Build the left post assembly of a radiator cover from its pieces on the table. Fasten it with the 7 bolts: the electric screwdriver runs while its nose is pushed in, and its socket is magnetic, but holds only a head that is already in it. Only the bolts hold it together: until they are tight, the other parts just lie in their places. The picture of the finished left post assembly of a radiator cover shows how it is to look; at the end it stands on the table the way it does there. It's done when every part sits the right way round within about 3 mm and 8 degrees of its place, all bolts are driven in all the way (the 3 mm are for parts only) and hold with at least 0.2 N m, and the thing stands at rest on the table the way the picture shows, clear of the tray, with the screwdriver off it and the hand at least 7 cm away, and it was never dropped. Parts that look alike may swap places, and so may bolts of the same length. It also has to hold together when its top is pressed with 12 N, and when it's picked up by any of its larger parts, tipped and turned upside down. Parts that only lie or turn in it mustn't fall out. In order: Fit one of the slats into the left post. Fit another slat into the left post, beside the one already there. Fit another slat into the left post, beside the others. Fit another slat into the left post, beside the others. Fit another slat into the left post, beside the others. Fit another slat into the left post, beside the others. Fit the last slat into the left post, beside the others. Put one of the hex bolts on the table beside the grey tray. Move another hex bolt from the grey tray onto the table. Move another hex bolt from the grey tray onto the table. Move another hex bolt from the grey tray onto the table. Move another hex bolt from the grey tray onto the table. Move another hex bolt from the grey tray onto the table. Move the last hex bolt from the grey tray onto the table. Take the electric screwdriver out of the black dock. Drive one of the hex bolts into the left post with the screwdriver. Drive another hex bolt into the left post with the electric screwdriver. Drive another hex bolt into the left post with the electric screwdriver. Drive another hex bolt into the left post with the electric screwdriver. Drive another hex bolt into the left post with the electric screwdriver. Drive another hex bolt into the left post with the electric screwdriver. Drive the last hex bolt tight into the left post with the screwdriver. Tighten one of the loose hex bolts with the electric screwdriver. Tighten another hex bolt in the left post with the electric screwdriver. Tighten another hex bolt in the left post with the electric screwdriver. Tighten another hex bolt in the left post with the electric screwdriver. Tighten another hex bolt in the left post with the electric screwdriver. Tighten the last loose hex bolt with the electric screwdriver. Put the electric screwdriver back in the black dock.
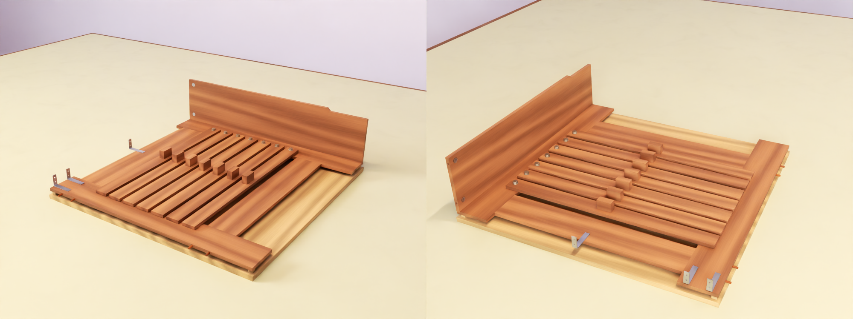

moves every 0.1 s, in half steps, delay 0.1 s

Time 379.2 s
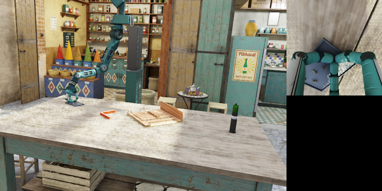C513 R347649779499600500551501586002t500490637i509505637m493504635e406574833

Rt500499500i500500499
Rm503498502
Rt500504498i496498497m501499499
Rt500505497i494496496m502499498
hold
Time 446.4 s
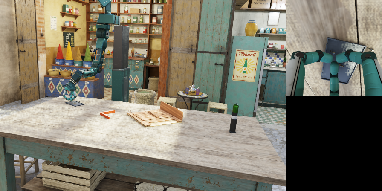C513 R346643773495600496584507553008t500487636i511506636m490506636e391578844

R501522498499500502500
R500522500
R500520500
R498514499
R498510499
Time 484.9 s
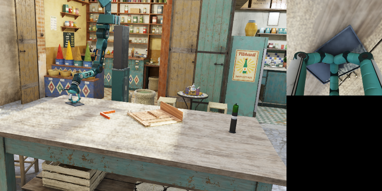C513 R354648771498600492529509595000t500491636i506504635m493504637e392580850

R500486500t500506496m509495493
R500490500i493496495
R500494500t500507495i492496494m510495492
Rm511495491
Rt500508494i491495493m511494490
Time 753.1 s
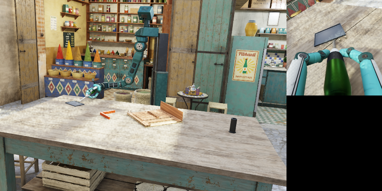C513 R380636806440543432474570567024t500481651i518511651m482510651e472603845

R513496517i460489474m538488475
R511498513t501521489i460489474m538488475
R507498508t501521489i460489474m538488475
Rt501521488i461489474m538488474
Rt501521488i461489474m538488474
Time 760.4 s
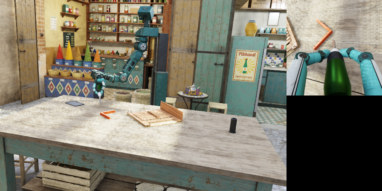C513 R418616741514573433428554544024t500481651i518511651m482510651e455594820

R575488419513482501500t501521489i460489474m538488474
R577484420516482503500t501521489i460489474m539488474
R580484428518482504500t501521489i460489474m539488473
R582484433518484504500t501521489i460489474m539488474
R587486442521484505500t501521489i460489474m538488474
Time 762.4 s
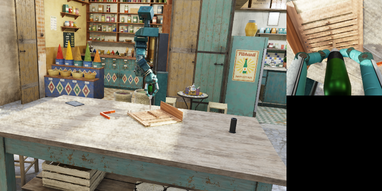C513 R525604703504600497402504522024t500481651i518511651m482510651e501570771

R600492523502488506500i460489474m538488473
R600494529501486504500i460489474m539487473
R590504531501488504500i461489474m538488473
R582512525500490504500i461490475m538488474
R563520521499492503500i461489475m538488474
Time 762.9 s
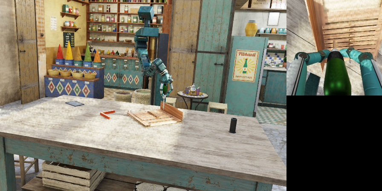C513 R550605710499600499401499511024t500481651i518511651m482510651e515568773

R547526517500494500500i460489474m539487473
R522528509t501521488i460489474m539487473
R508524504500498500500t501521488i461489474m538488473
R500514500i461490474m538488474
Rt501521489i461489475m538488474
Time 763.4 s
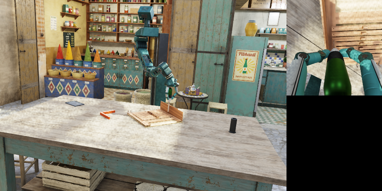C513 R557612712498600499400498508024t500481651i518511651m482510651e519570775

R500496500i461489474m538488473
Ri460489474m538488473
Ri461489474m538488473
Rt501521488i461489474m538488474
Rt501521488i461489474m538488474
Rt501521488i461489474m538488474
Ri461489475m538488474
Rt501521489i461489475m538488474
Rt501521489i461489474m538488474
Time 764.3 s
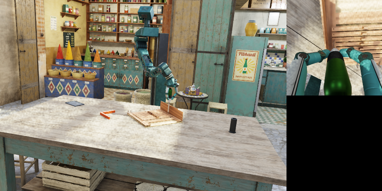C513 R557611712498600499400498508024t500481651i518511651m482510651e519570775

Ri460489474m538488474
Rt501521488i461489474m538488474
Ri461489475m538488474
Ri461489475m538488474
Ri461489474m538488474
Ri460489474m538488474
Ri461489474m538488474
Ri461489475m538488474
Ri461489475m538488474
Ri461489474m538488474
Ri461489474m538488474
Ri461489474m538488474
Ri461489475m538488474
Ri461489475m538488474
Rt501521488i461489474m538488474
Rt501521488i461489474m538488474
Rt501521488i461489474m538488474
Ri461489475m538488474
Rt501521489i461489475m538488474
Ri461489474m538488474
R499502503t501521488i461489474m538488474
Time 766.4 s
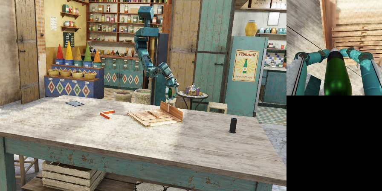C513 R557611712498600499400498508024t500481651i518511651m482510651e519570775

R500506504498500501500t501521488i461489474m538488474
R499506503i461489475m538488474
R498506501i461489475m538488474
R498504501t501521488i461489474m538488474
R499502503t501521488i461489474m538488474
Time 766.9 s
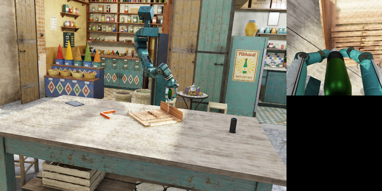C513 R556613712498600498400498508024t500481651i518511651m482510651e519571775

Rt501521488i461489474m538488474
R501502502t501521488i461489474m538488474
Rt501521489i461489475m538488474
R500504500t501521489i461489475m538488474
Rt501521488i461489474m538488474
Rt501521488i461489474m538488474
Rt501521488i461489474m538488474
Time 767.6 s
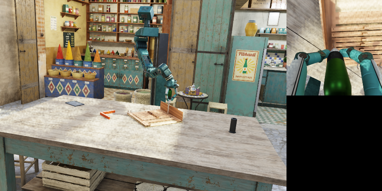C513 R556613712498600498400498508024t500481651i518511651m482510651e519571776

Ri461489474m538488474
Ri461489474m538488474
Ri461489474m538488474
Ri461489474m538488474
Ri461489474m538488474
Ri461489474m538488474
Ri461489474m538488474
Ri461489474m538488474
Ri461489474m538488474
Ri461489474m538488474
Ri461489474m538488474
Ri461489474m538488474
Ri461489474m538488474
Ri461489474m538488474
Rt501521488i461489474m538488474
Rt501521488i461489474m538488474
Rt501521488i461489474m538488474
R500500500i461489474m538488474
R500496500i461489474m538488474
R500496500500502500500t501521488i461489474m538488474
R502496499500506500500t501521488i461489474m538488474
Rt501521488i461489474m538488474
R501498502t501521488i461489474m538488474
R498500501t501521488i461489474m538488474
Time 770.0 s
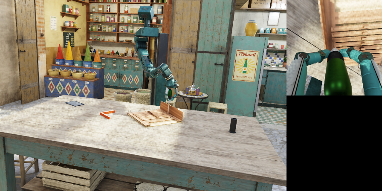C513 R557613712498600498401498510024t500481651i518511651m482510651e519571776

Rt501521489i461489475m538488474
R500500500t501521489i461489475m538488474
Rt501521488i461489474m538488474
Rt501521488i461489474m538488474
Rt501521488i461489474m538488474
Rt501521488i461489474m538488474
Rt501521488i461489474m538488474
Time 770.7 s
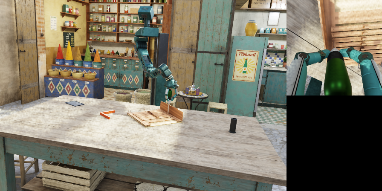C513 R557614712498600498401498510024t500481651i518511651m482510651e519571776

Rt501521488i461489474m538488474
Rt501521488i461489474m538488474
Rt501521488i461489474m538488474
Rt501521488i461489474m538488474
Rt501521488i461489474m538488474
Rt501521488i461489474m538488474
Rt501521488i461489474m538488474
Rt501521488i461489474m538488474
Rt501521488i461489474m538488474
Rt501521488i461489474m538488474
Rt501521488i461489474m538488474
Rt501521488i461489474m538488474
Rt501521488i461489474m538488474
Rt501521488i461489474m538488474
Rt501521488i461489474m538488474
Rt501521488i461489474m538488474
Rt501521488i461489474m538488474
R500498500t501521489i461489475m538488474
R500500500t501522489i461489475m538488474
R500502500t501522488i461489474m538488474
R500502500t501522488i461489474m538488474
R500504500t501522488i461489474m538488474
R501504502t501522488i461489474m538488474
Rt501522488i461489474m538488474
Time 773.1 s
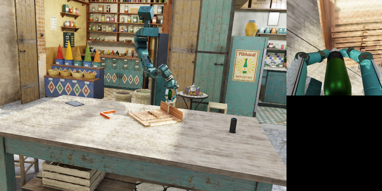C513 R557615712498600498401498510024t500481651i518511651m482510651e519571776

Rt501522488i461489474m538488474
Rt501522488i461489474m538488474
Rt501522488i461489474m538488474
Rt501522488i461489474m538488474
Rt501522488i461489474m538488474
Rt501522488i461489475m538488474
Rt501522488i461489475m538488474
Rt501522488i461489474m538488474
Rt501522488i461489474m538488474
Rt501522488i461489474m538488474
Rt501522488i461489475m538488474
Rt501522488i461489475m538488474
Rt501522488i461489474m538488474
Rt501522488i461489474m538488474
Rt501522488i461489474m538488474
Rt501522488i461489475m538488474
Rt501522488i461489475m538488474
Rt501522488i461489474m538488474
Rt501522488i461489474m538488474
Rt501522488i461489475m538488474
Rt501522488i461489475m538488474
Rt501522488i461489475m538488474
Rt501522488i461489474m538488474
Rt501522488i461489474m538488474
Rt501522488i461489475m538488474
R502500499t501522488i461489475m538488474
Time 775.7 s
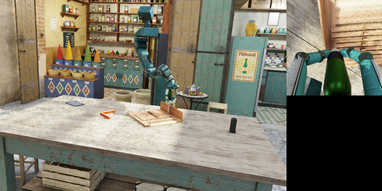C513 R557615712498600498401498510024t500481651i518511651m482510651e519572776

R503500497t501522488i461489475m538488474
Rt501522488i461488474m538488474
Rt501522488i461488474m538488474
Rt501522488i461489474m538488474
Rt501522488i461489475m538488474
Rt501522488i461489475m538488474
Rt501522488i461488474m538488474
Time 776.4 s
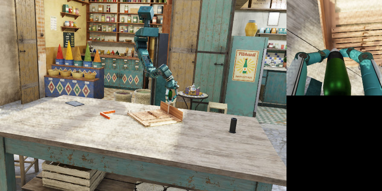C513 R557615712498600498401498510024t500481651i518511651m482510651e519571775

Rt501522488i461488474m538488474
Rt501522488i461489475m538488474
Rt501522488i461489475m538488474
Rt501522488i461488475m538488474
Rt501522488i461488474m538488474
Rt501522488i461488474m538488474
Rt501522488i461489475m538488474
Rt501522488i461489475m538488474
Rt501522488i461488475m538488475
Rt501522488i461488474m538488474
Rt501522488i461488474m538488474
Rt501522488i461488475m538488474
Rt501522488i461489475m538488474
Rt501522488i461488475m538488475
Ri461488474m538488474
Ri461488474m538488474
Rt501522488i461488475m538488474
Rt501522488i461489475m538488475
Rt501522488i461488475m538488475
Ri461488474m538488474
R501502502t501522488i461488475m538487474
R499504503i461488474m538488474
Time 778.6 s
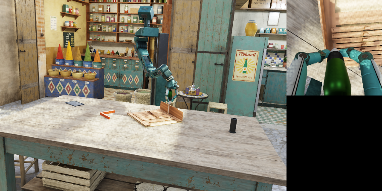C513 R557615712498600498401498510024t500481651i518511651m482510651e519571775

R498506501t501522488i461488475m538488475
R498510501t501522488i461488475m538488475
R497512499t501522488i461488475m538488475
R498512501i461488474m538488474
R498512501500500500500t501522488i461488475m538488475
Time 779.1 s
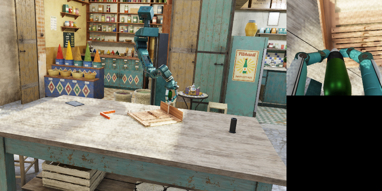C513 R557616712498600498401498510024t500481651i518511651m482510651e519571776

Rt501522488i461488475m537488475
Rt501522487i461489475m537488475
R500510500t501522488i461488475m537488475
Rt501522488i461488475m537488476
R499510503t501522488i461489475m537488476
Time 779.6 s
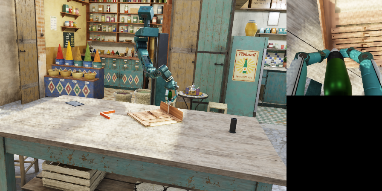C513 R557616712498600497401498510024t500481651i519511651m482510650e519571776

R499512503t501522488i462489475m537488476
Rt501522488i461488475m537488476
Rt501522488i461488475m537488476
Rt501522488i461488475m537488476
Rt501522488i462489475m537488476
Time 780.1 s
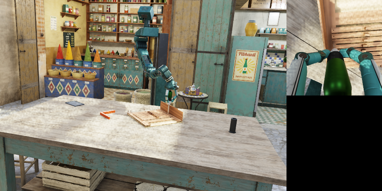C513 R557616712498600497401498510024t500481651i518511651m482510650e519572776

Rt501522488i462489475m537488476
Rt501522488i461488475m537488476
Rt501522488i461488475m537488476
Rt501522488i461488475m537488476
Rt501522488i462488475m537488476
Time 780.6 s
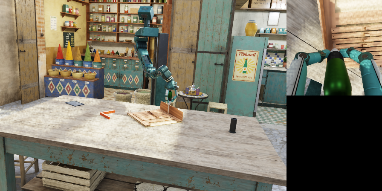C513 R557617712498600497401498510024t500481651i518511651m482510650e519572776

R500510500t501522488i462488475m537488476
R500512500t501522488i461488475m537488476
Rt501522488i461488475m537488476
R498510501t501522488i461488475m537488476
Rt501522488i462488475m537488476
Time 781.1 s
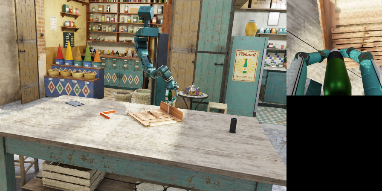C513 R557617712498600497401498510024t500481651i518511651m482510650e519572776

Rt501522488i462488475m537488476
R499506503t501522488i461488475m537488476
R499502503t501522488i461488475m537488476
R498500501t501522488i461488475m537488476
R498498501t501522488i462488475m537488476
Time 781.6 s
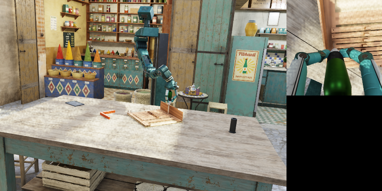C513 R557616712498600498401498510024t500481651i518511651m482510650e519572776

R498498501t501522488i461488475m537488476
Rt501522488i461488475m537488475
Rt501522488i461488475m537488475
Rt501522488i461488475m537488475
Rt501522488i461488475m537488475
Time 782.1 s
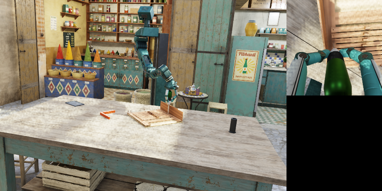C513 R557616712498600498401498510024t500481651i519511651m482510651e519572776

Rt501522488i461488475m537488475
Rt501522488i461488475m537488475
Rt501522488i461488475m537488475
Rt501522488i461488475m537488475
Rt501522488i461488475m537488475
Rt501522488i461488475m537488475
Rt501522488i461488475m537488475
Rt501522488i461488475m537488475
Rt501522488i461488475m537488475
Rt501522488i461488475m537488475
Rt501522488i461488475m537488475
Rt501522488i461488475m537488475
Rt501522488i461488475m537488475
Rt501522488i461488475m537488475
Rt501522488i461488475m537488475
Rt501522488i461488475m537488475
Rt501522488i461488475m537488475
Ri461488474m537488475
R502498499i461488474m537488475
R502496499t501522488i461488475m537488475
R502494499t501522488i461488475m537488475
R501490502t501522488i461488475m537488475
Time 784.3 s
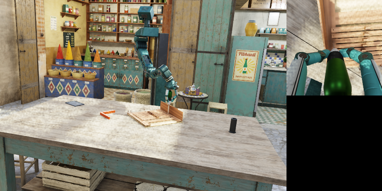C513 R557616712498600498401498510024t500481651i519511651m482510651e519572776

R501484502t501522488i461488474m537488475
R501476502t501522488i461488474m537488475
R500472504t501522488i461488474m537488475
R496468508t501522488i461488474m537488475
R496474506t501522488i461488474m537488475
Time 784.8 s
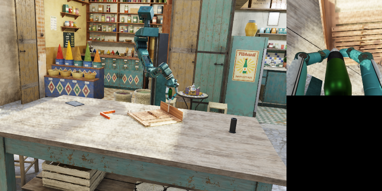C513 R557610713498600498401498510024t500481651i519511651m482510651e519571776

R497482503t501522488i461488474m537488475
R499488503t501522488i461488474m537488475
Rt501522488i461488474m537488475
Rt501522488i461488474m537488475
Rt501522488i461488474m537488475
R500498500t501522488i461488474m537488475
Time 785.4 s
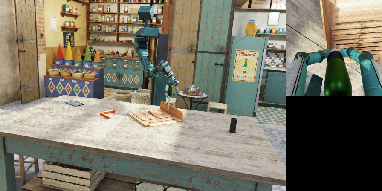C513 R556608713498600498401498510024t500481651i519511651m482510651e519571775

Rt501522488i461488474m537488475
Rt501522488i461488474m537488475
Rt501522488i461488474m537488475
Rt501522488i461488474m537488475
Rt501522488i461488474m537488475
Rt501522488i461488474m537488475
Rt501522488i461488474m537488475
Rt501522488i461488474m537488475
Rt501522488i461488474m537488475
Rt501522488i461488474m537488475
Rt501522488i461488474m537488475
Rt501522488i461488474m537488475
Rt501522488i461488474m537488475
Rt501522488i461488474m537488475
Rt501522488i461488474m537488475
Rt501522488i461488474m537488475
Rt501522488i461488474m537488475
Rt501522488i461488474m537488475
Rt501522488i461488474m537488475
Rt501522488i461488474m537488475
Rt501522488i461488474m537488475
Rt501522488i461488474m537488476
Rt501522488i461488474m537488476
Rt501522488i461488474m537488475
Rt501522488i461487474m538488475
Rt501522488i461487474m538488475
Rt501522488i461488474m537488475
Rt501522488i461488474m537488475
Rt501522488i461488474m537488475
Rt501522488i461487474m538488475
Rt501522488i461487474m538488475
Rt501522488i461488474m537488475
Rt501522488i461488474m537488475
Rt501522488i461487474m537488475
Rt501522488i461487474m538488475
Rt501522488i461487474m538488475
Rt501522488i461488474m537488475
Rt501522488i461488474m537488475
Rt501522488i461487474m537488475
Rt501522488i461487474m538488475
Rt501522488i461487474m538488475
Rt501522488i461487474m537488475
Rt501522488i461487474m537488475
Rt501522488i461487474m537488475
Rt501522488i461487474m538488475
Rt501522488i461487474m538488475
Rt501522488i461487474m537488475
Rt501522488i461487474m537488475
R491488499t501522488i461487474m537488475
R478474498499502498500t501522488i461487474m538488475
R452476492500504496500t501522488i461487474m537488475
R427488487502506493500t501522488i461487474m537488475
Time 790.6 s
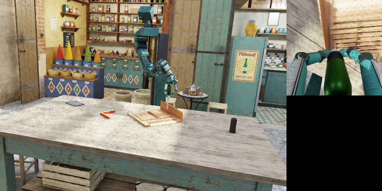C513 R553605713499600497401499511024t500481651i518511651m482510651e518571775

R407502485501508491500t501522488i461487474m537488475
R397510487501508491500t501522488i461487474m538488475
R393510488498508490500t501522488i461487474m538488475
R391506489498508490500t501522488i461487474m538488475
R392504495496510489500t501522488i461487474m537488475
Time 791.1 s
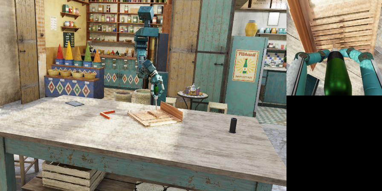C513 R528606709507600497402508518024t500481651i518511651m482510651e503575775

R392508502496510489500t501522488i461487474m537488475
R390510509494510489500t501522488i461487474m538488475
R390512513494512489500t501522488i461487474m538488475
R390512515491512488500t501522488i461487474m538488475
R392512519491512486500t501522488i461487474m537488475
